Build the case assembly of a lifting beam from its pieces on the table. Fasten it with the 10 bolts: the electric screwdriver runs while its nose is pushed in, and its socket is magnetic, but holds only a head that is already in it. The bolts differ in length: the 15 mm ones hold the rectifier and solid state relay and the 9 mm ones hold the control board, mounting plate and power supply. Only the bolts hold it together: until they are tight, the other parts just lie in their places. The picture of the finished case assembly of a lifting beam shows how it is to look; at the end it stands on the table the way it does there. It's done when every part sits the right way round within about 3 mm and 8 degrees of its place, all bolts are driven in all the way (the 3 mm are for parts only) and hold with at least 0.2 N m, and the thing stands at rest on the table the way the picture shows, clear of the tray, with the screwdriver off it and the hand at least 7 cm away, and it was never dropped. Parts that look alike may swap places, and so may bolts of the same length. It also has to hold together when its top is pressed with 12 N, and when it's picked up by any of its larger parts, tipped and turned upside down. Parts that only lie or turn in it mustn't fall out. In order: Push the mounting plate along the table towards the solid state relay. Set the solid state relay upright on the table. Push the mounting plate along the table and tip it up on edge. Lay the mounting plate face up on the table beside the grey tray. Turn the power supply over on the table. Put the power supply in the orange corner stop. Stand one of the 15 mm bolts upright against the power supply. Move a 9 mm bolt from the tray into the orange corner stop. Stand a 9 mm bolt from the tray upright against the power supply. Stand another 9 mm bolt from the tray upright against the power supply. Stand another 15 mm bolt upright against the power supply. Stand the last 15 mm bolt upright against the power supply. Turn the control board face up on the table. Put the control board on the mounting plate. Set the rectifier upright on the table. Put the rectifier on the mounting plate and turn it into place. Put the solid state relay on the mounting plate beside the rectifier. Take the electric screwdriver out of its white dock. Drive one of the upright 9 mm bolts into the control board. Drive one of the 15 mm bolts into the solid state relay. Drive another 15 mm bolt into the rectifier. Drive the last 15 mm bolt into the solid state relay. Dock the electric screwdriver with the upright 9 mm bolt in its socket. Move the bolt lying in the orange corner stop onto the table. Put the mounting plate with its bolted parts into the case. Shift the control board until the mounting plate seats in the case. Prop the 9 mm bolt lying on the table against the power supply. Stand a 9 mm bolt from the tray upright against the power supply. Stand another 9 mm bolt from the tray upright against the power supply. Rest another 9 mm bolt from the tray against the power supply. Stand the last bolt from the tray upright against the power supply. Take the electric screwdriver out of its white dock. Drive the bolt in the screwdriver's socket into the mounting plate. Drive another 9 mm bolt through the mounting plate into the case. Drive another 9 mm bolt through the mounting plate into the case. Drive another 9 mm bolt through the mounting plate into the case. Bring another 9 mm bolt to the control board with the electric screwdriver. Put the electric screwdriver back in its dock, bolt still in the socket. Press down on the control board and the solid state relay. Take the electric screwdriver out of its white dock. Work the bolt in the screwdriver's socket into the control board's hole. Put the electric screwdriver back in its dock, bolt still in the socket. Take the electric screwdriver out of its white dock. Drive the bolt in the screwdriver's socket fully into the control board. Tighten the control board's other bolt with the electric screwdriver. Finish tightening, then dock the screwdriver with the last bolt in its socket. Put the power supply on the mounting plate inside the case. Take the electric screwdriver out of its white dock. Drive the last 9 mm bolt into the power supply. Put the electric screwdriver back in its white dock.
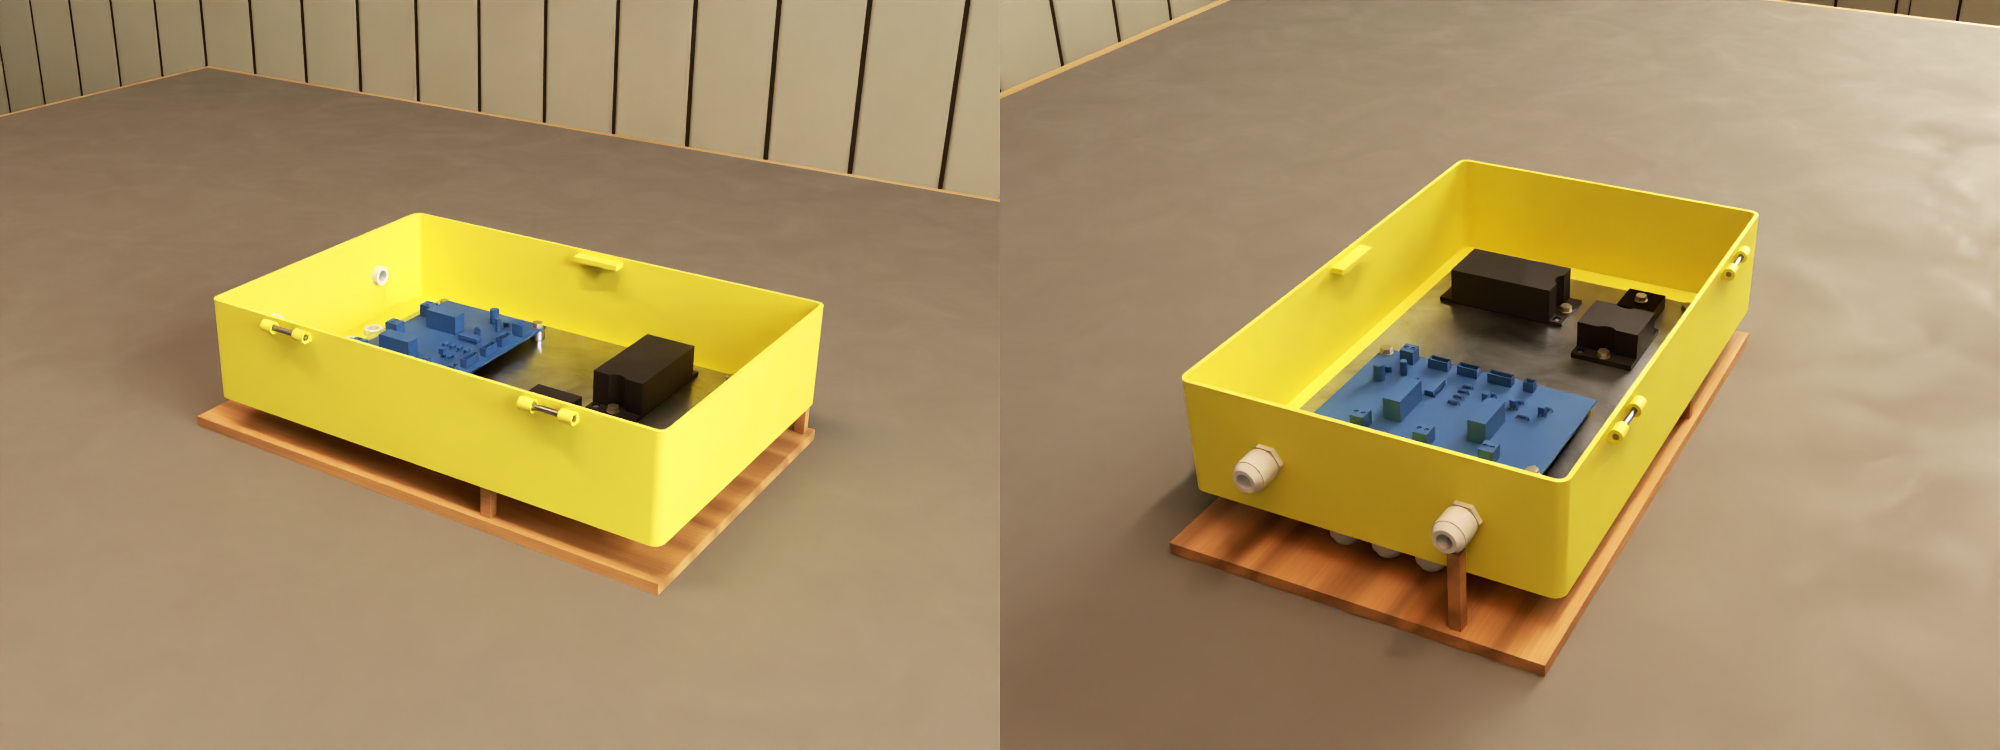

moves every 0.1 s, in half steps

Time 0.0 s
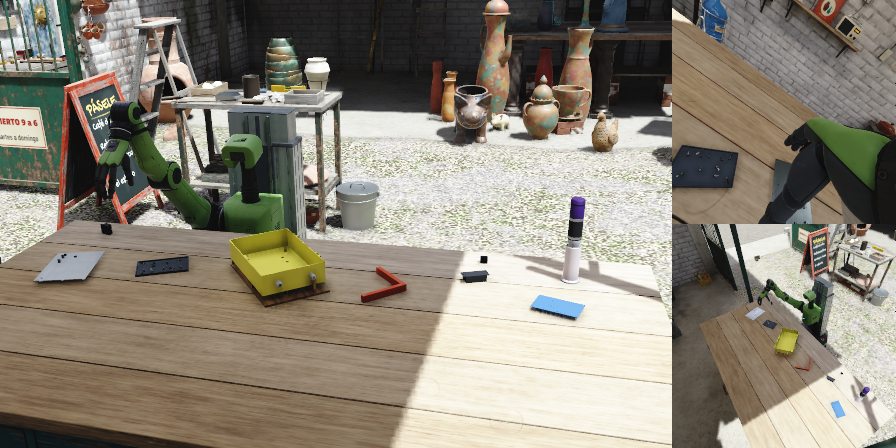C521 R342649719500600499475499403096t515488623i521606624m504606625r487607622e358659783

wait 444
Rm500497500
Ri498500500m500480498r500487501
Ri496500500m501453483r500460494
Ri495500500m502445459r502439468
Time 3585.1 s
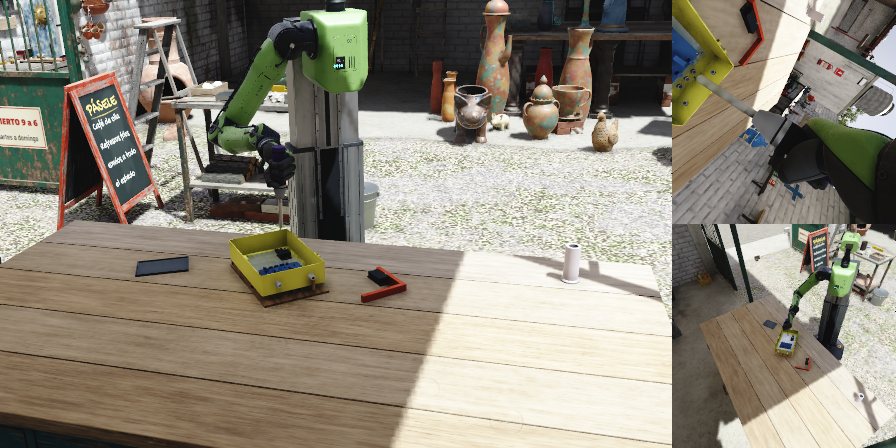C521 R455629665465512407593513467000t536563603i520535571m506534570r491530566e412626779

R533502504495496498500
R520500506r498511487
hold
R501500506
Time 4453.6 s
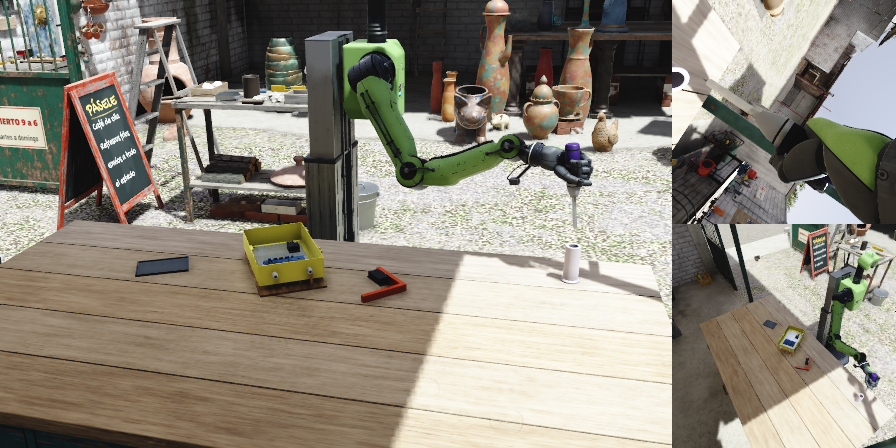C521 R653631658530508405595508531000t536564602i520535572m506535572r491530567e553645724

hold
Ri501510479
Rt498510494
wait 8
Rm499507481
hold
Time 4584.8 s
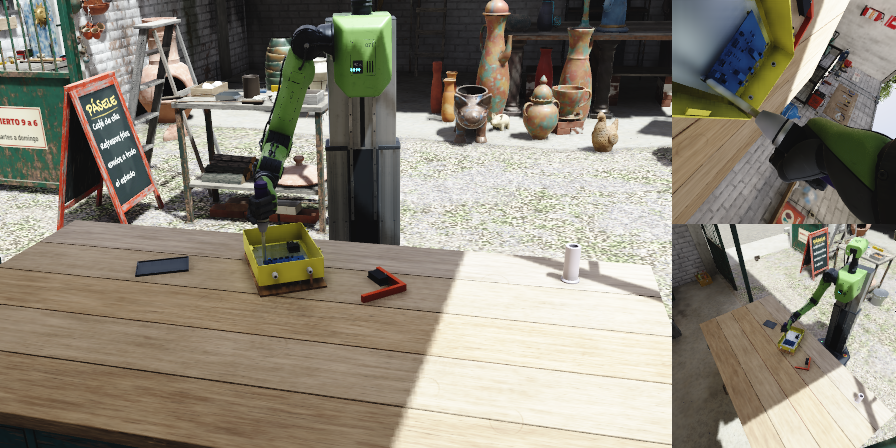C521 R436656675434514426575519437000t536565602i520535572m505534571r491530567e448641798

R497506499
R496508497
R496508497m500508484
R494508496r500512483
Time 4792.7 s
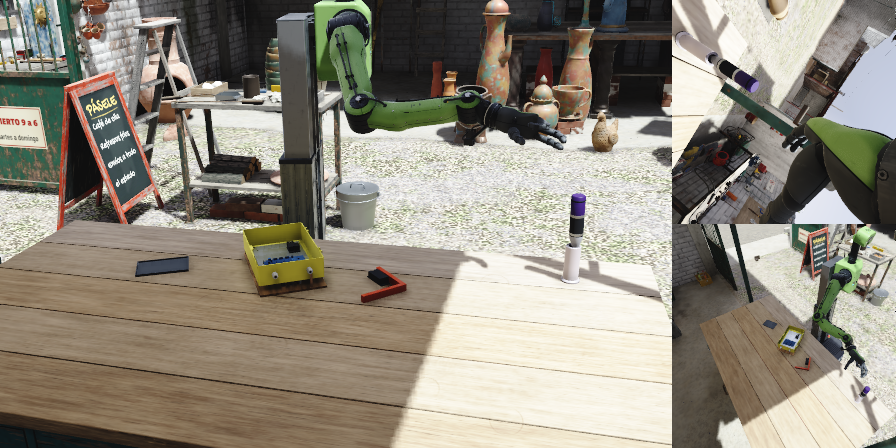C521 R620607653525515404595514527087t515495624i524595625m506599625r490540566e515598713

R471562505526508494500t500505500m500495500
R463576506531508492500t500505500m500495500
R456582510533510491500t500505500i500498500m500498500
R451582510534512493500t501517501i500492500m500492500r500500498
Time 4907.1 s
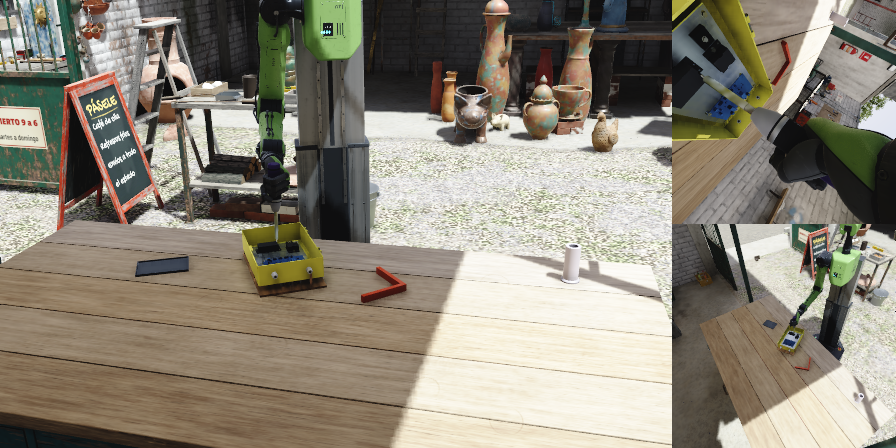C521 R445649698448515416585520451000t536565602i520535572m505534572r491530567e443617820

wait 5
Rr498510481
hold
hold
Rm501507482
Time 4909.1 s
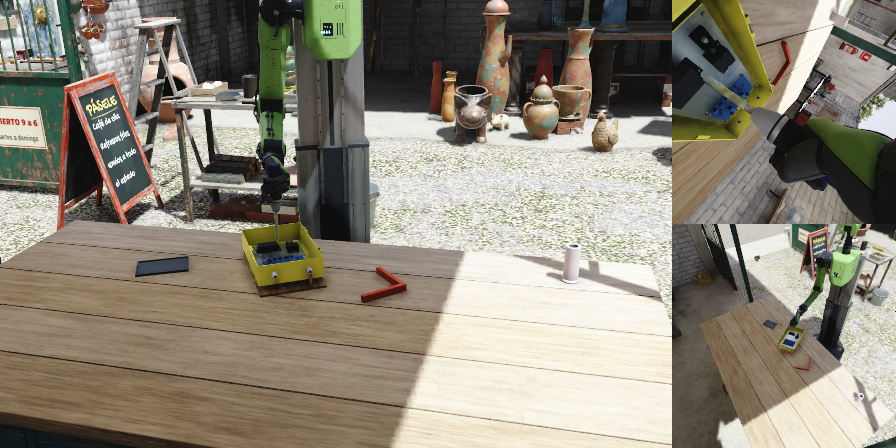C521 R445649698448515416585520451000t536565602i520535572m506534572r491530567e443617820

R508512503
R504518503
R501516502
R499512503
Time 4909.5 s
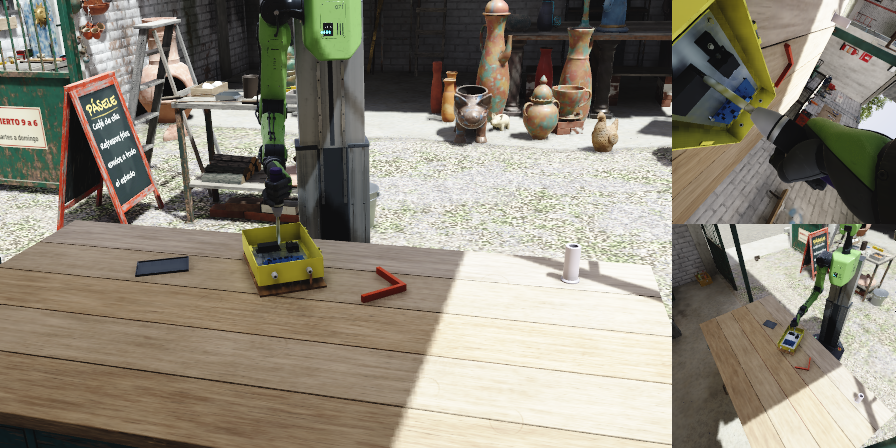C521 R446652698448514416585520450000t536565602i520535572m506534572r491530567e444617820

R498506501
R499506503
Rr499510482
R500506500
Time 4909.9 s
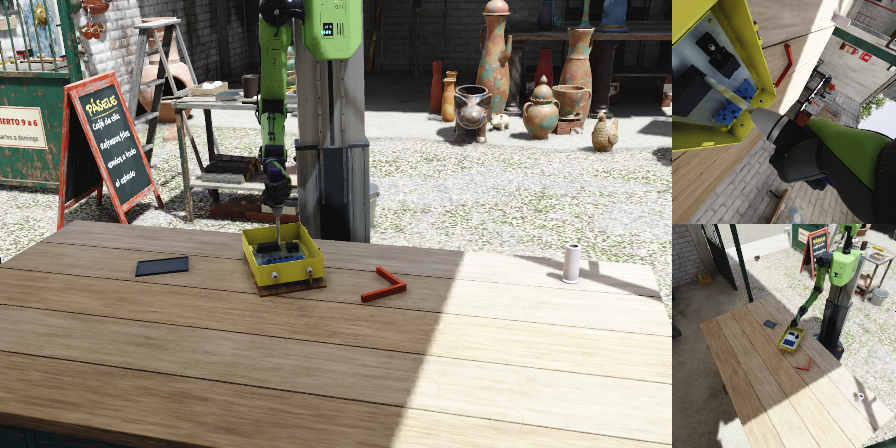C521 R446653698447514416585520450000t536565602i520535572m506534572r491530567e444617819

hold
hold
hold
Rm500507482
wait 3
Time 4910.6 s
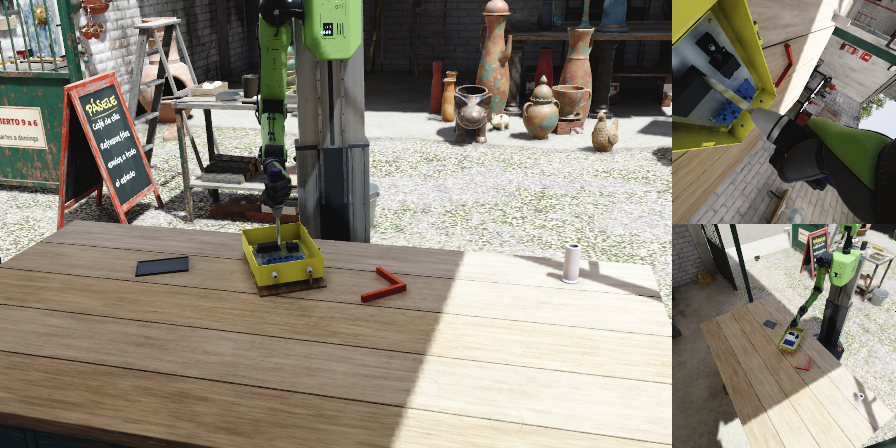C521 R446653698447515416585520450000t536565602i520535572m505534572r491530567e444617819

hold
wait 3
R501508502
R503508501
R503508501r499510482
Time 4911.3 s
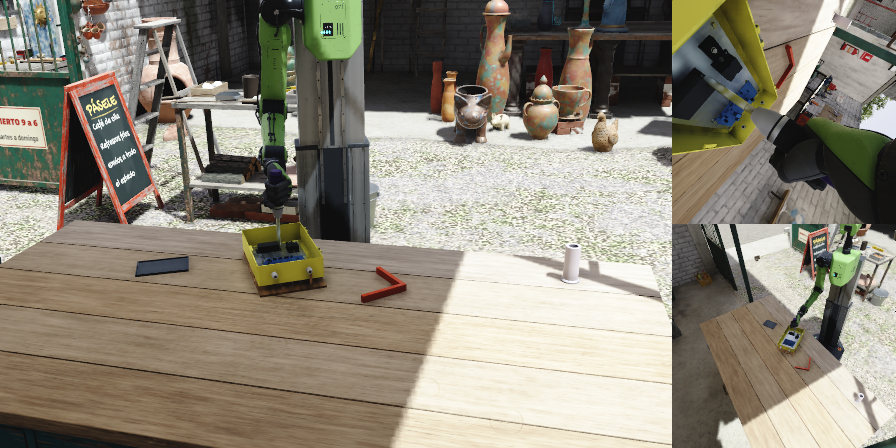C521 R446654698447515416585520450000t536565602i520535572m505534572r491530567e445617819

hold
hold
hold
R500500500499500498500
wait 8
R501498497
hold
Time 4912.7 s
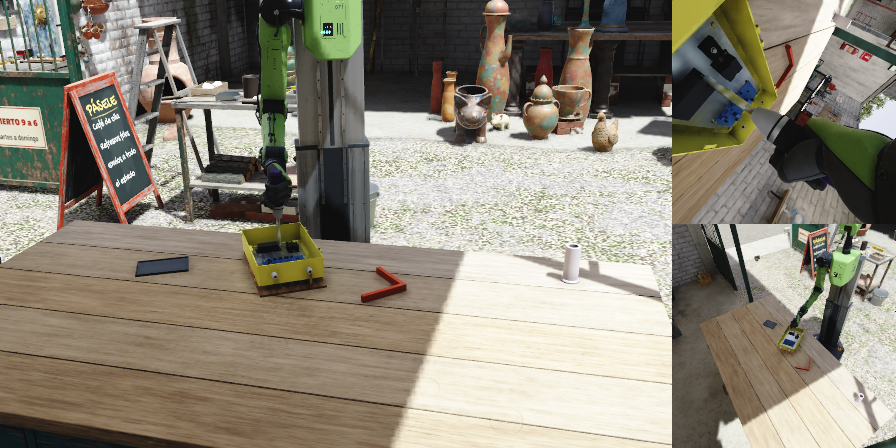C521 R446654698447515416585520450000t536565602i520535572m505534572r491530567e445617819

R500498496
R499498498
hold
hold
hold
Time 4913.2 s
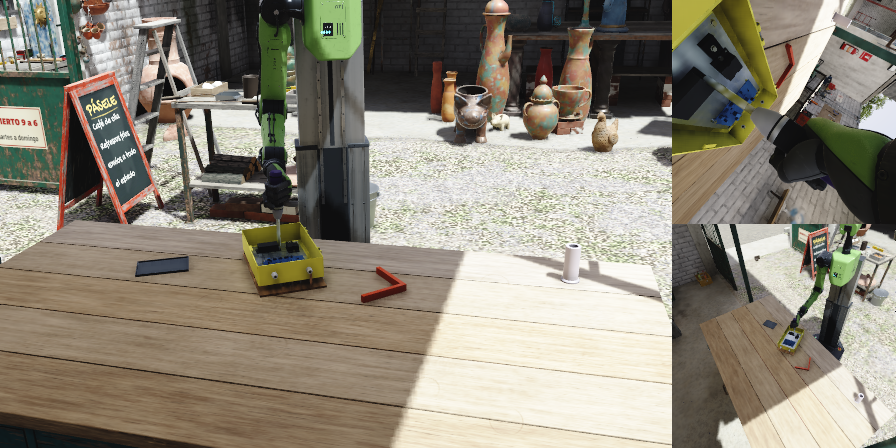C521 R446654698447515416585519450000t536565602i520535572m505534572r491530567e445617819

hold
R500496500500500500500
Rm499507483
hold
hold
hold
hold
Rm500507483
hold
hold
hold
hold
Rr498510482
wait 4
Rr499510482
Rm501507482
hold
hold
Ri502507480
hold
R500500500r499510482
R503500501
R503502501m500507482
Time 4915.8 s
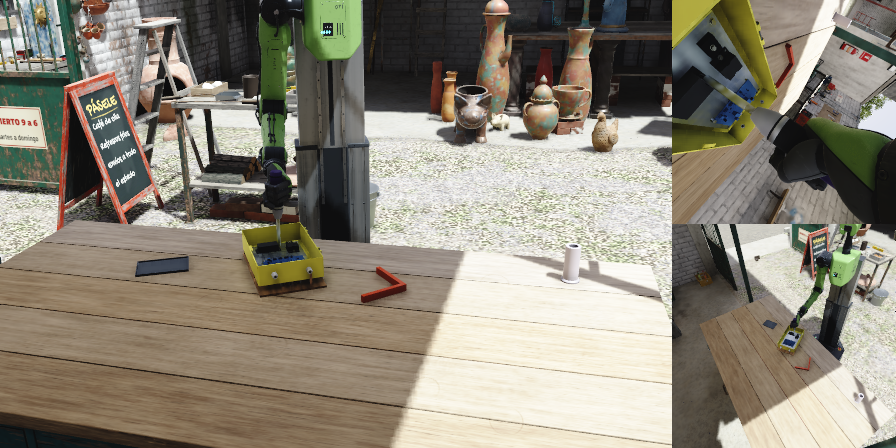C521 R446654698447514416585519450000t536565602i520535572m506534572r491530567e445617819

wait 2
R501504502
hold
R501506502i501507480
hold
R500506500
R500506500m500507483r500510482
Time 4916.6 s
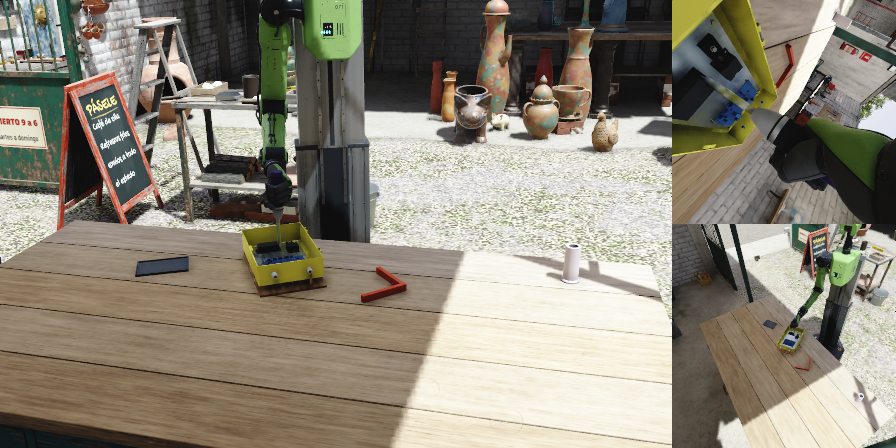C521 R446654698447514416585519450000t536565602i520535572m506534571r491530567e445617819

hold
R501506502
hold
hold
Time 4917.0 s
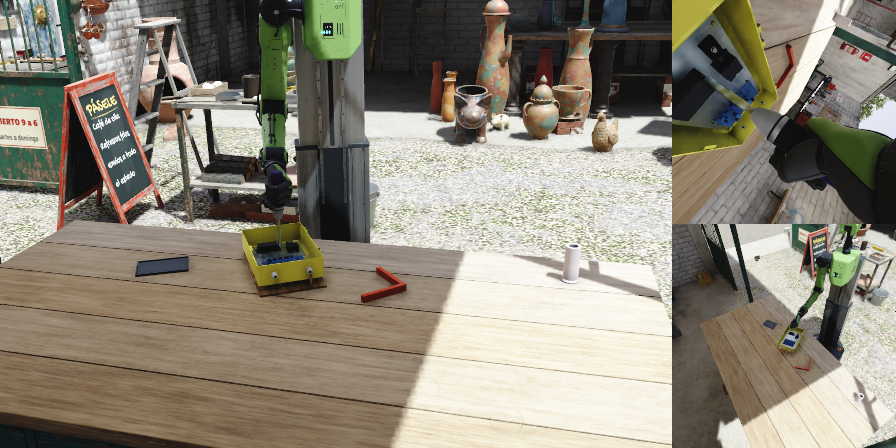C521 R446654698447515416585520450000t536565602i520535572m505534572r491530567e445617819

hold
hold
Rr499510482
hold
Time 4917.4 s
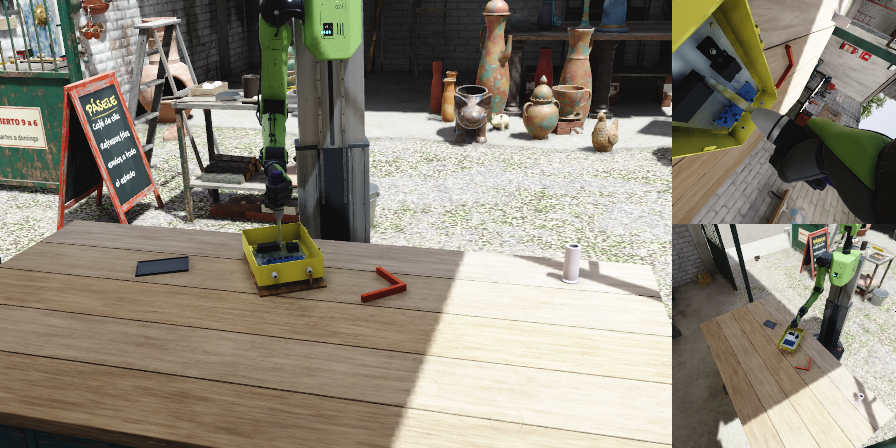C521 R446655698447515416585519450000t536565602i520535572m506534572r491530567e445617819

hold
hold
hold
hold
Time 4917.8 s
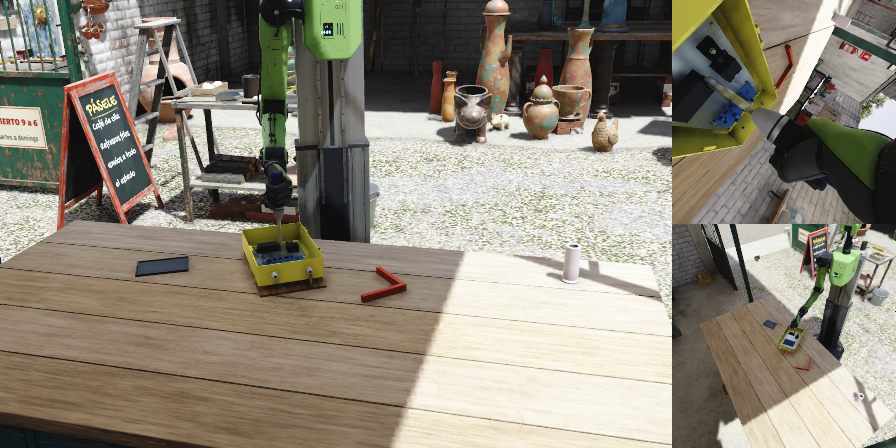C521 R446654698447515416585519450000t536565602i520535572m505534572r491530567e445617819

hold
hold
hold
hold
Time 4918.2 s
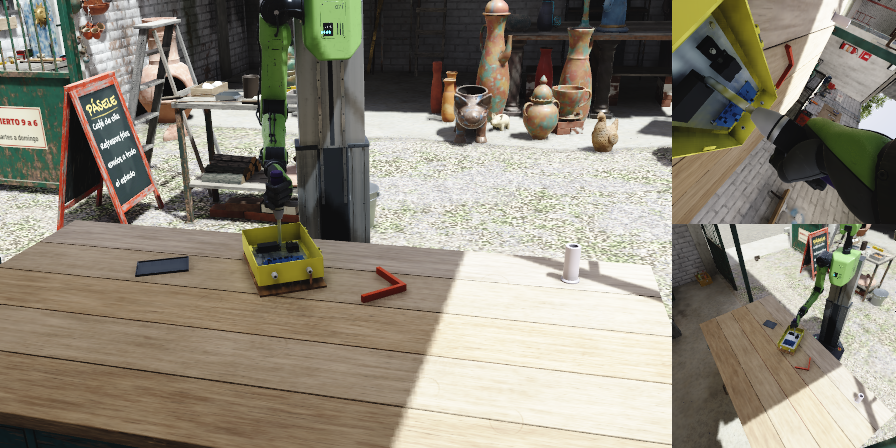C521 R446655698447515416585519450000t536565602i520535572m506534571r491530567e445617819

hold
hold
Rm499507482
hold
hold
Rr499510482
hold
Rm500507482
hold
hold
hold
hold
hold
hold
hold
Rm501507483
hold
hold
hold
hold
hold
hold
hold
Rm500507482
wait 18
Rm499507483
hold
hold
hold
hold
R500502500m500507483
R500498500
R499494498
R499492498i501507479
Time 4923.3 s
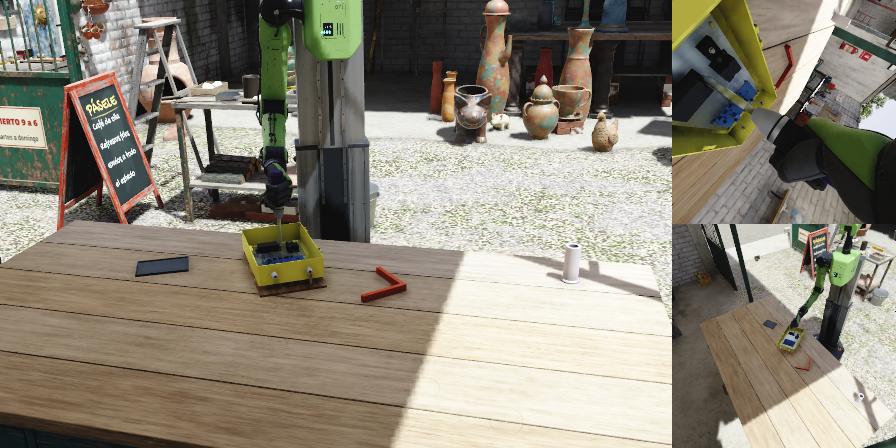C521 R446654698447515416585519450000t536565602i520535572m505534572r491530567e445617819

R499486498
R500484500
R501484502
R501482502m500507483
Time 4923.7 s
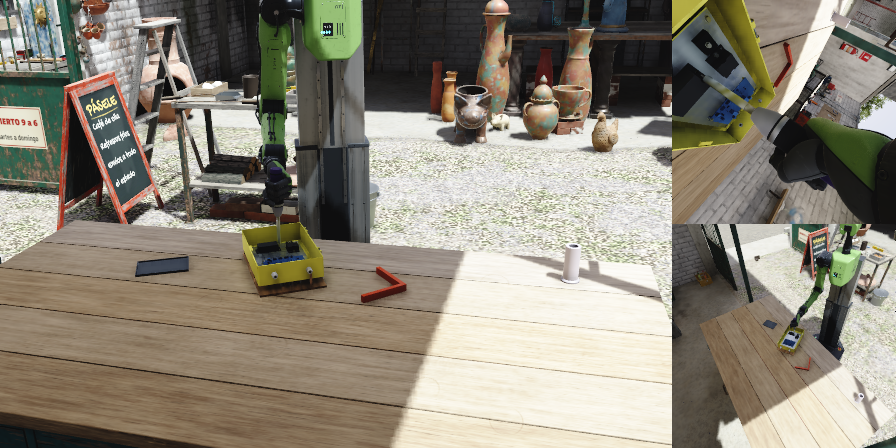C521 R446652698447514416585519450000t536565602i520535572m505534572r491530567e445617819

R501482502
R501486502
R501490502
hold
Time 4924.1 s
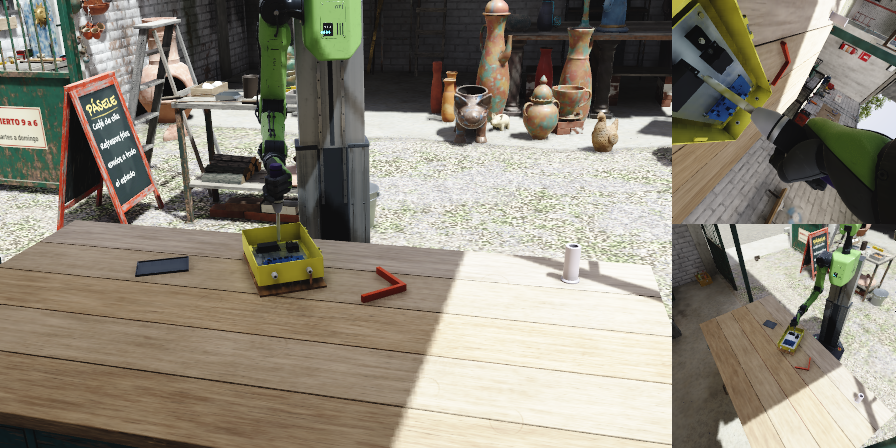C521 R446649698448514416585519450000t536565602i520535572m505534572r491530567e444617820

hold
hold
Rm501507482
Ri501507480
hold
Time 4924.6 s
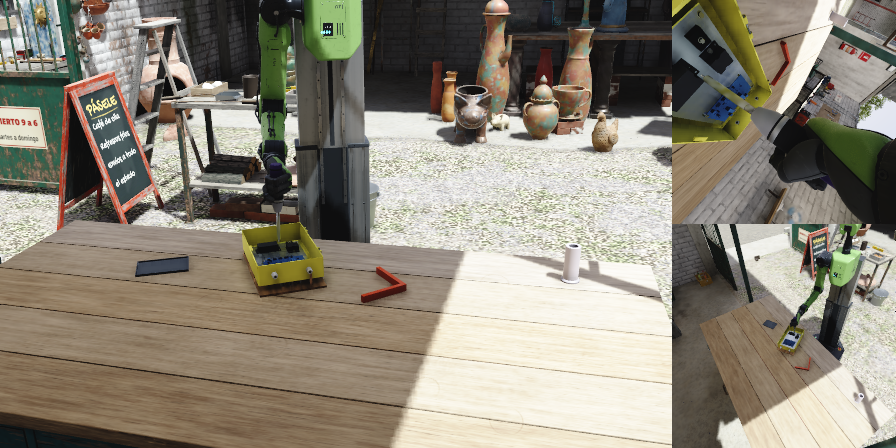C521 R446649698448514416585519450000t536565602i520535572m506534571r491530567e444617820

hold
hold
hold
hold
Rm500507483
hold
hold
R501498502502500499500
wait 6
Rt497509495
Rm499507482
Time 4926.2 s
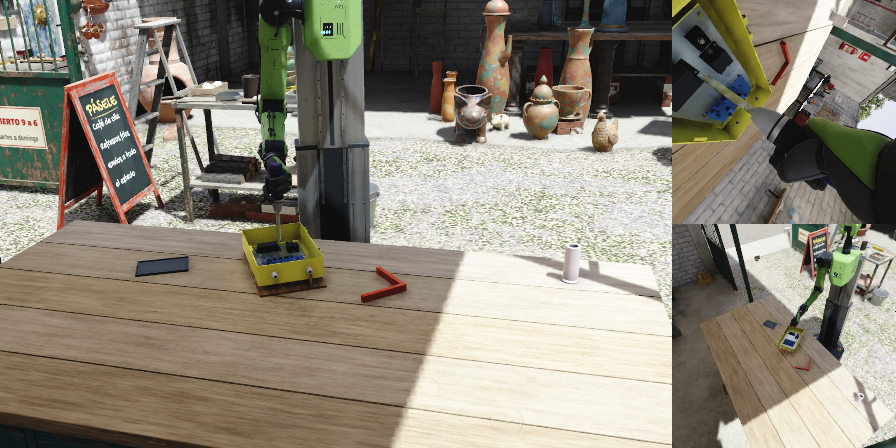C521 R446649698448514416585519450000t536564602i520535572m506534572r491530567e444617820

hold
R500498500
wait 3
Rm500507483
hold
Rt498510494
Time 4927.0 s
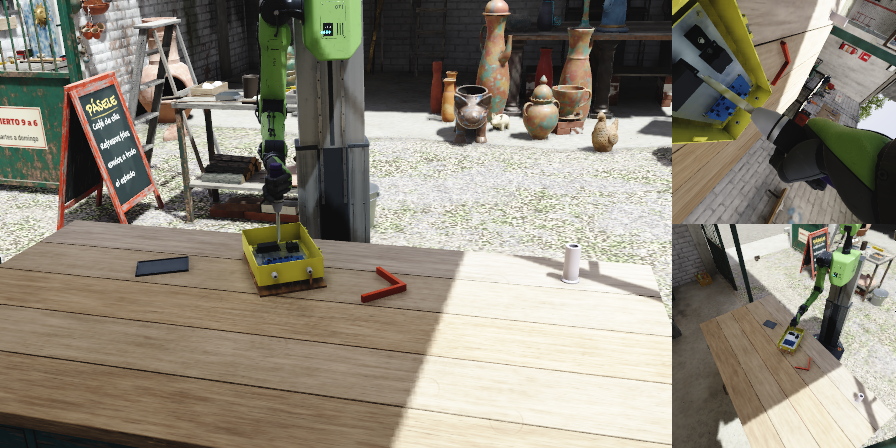C521 R446649698448514416585519450000t536564603i519535572m505534571r491530567e444617820

hold
hold
hold
hold
hold
Rt498510493m501507483
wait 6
Rm500507482
hold
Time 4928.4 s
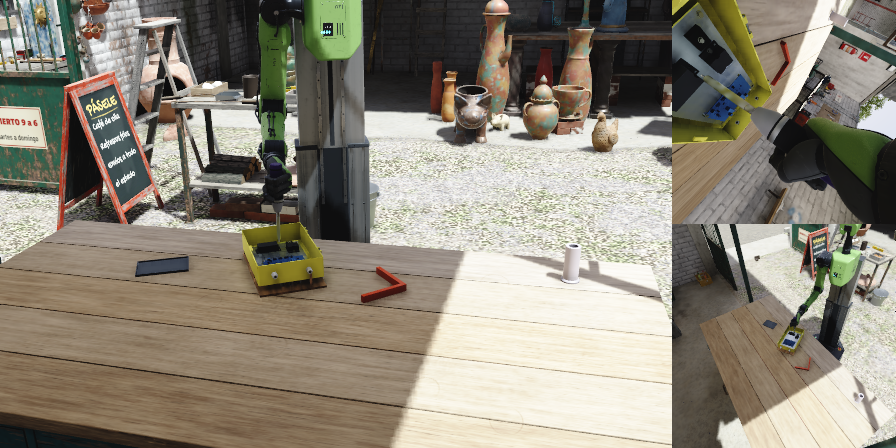C521 R446649698448514416585519450000t537565602i520535572m506534571r491530567e444617820

hold
hold
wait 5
Rt497509494
Rm499507483
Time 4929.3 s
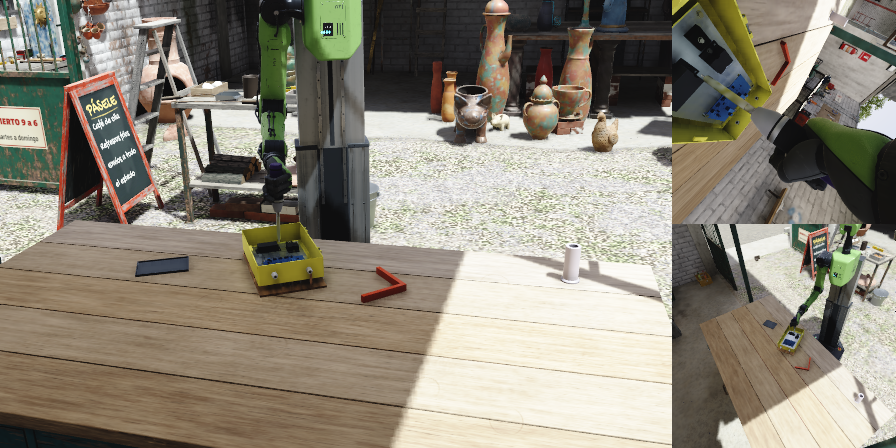C521 R446649698448514416585519450000t536565602i520535572m505534571r491530567e444617820

hold
Ri502507480
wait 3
Rm500507483
hold
Ri501507480
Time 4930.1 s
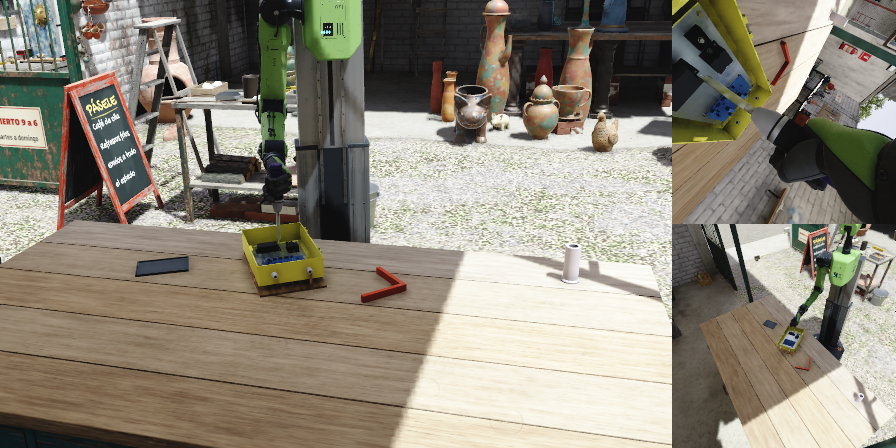C521 R446649698448514416585519450000t536565602i520535572m505534571r491530567e444617820

hold
hold
hold
hold
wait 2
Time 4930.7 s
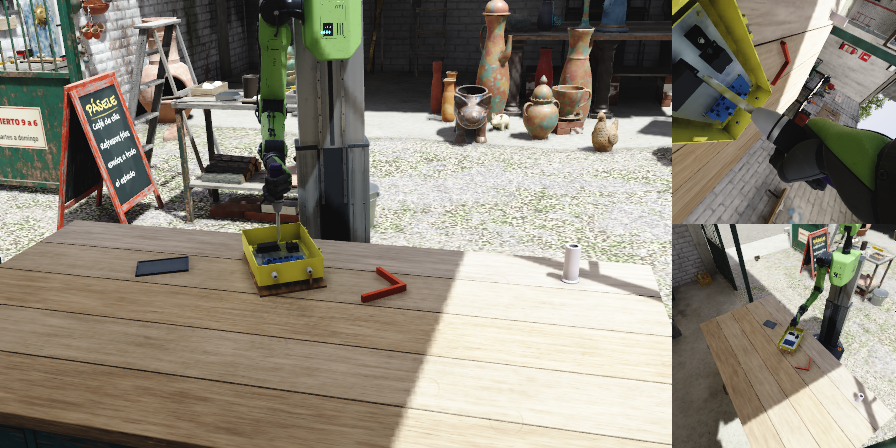C521 R446649698448514416585519450000t536565602i520535572m505534571r491530567e444617820

hold
Rm501507483
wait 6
Rm500507482
hold
hold
hold
hold
hold
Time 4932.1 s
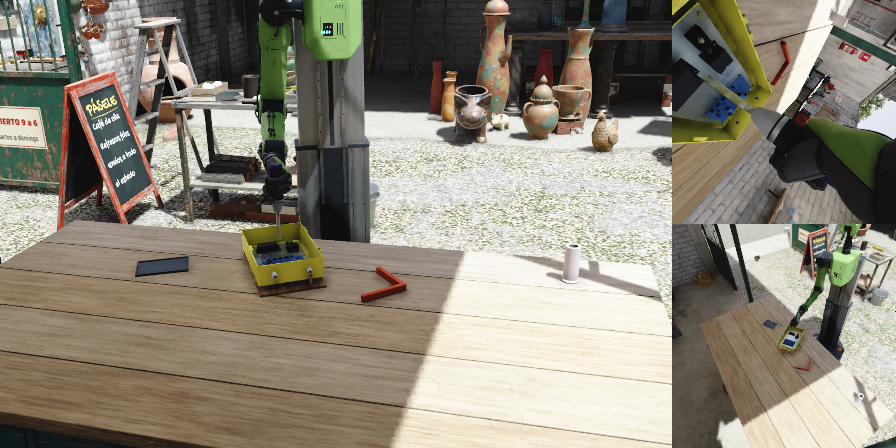C521 R446649698448514416585519450000t536565602i520535572m506534571r491530567e444617820

hold
hold
hold
hold
Rm499507483
hold
hold
hold
hold
hold
Rm500507483
hold
Rr499510483
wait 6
Rm501507483
hold
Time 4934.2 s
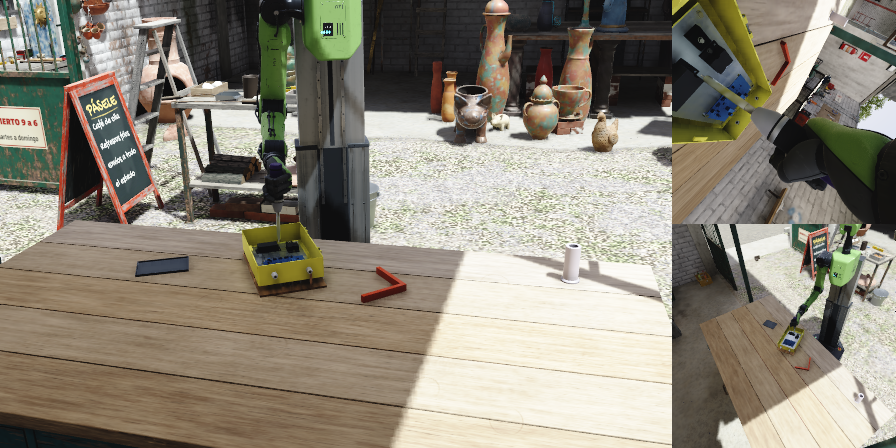C521 R446649698448514416585519450000t536565602i520535572m506534572r491530567e444617820

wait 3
Rr499510482
hold
Rm500507482
hold
hold
